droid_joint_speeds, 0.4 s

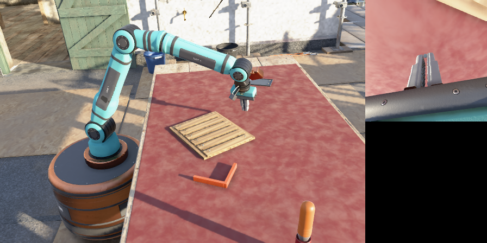R joints 20 23 85 17 70 -87, 854 -227 65, 13 23 -96, -88 48 0, 6. Base. Camera 610 -1668 832, -4 87 -49, 100 0 -8

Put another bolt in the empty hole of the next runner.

[0.17, 0.03, -0.04, -0.32, 0.05, -0.04, 1.00, 0.000, 0.000, 0.000]
